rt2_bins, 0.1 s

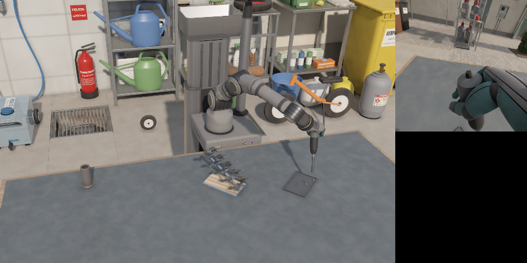R 491 255 968, -50 20 -84, 38 93 -1, 3, tips 13 28 103, 18 45 104, 3 41 103. Base. Camera 1742 -602 1843, -82 24 -52, 27 96 1

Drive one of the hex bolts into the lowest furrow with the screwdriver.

0 129 131 130 132 135 118 255 128 128 128 128 128 128 128 128 128 128 128 128
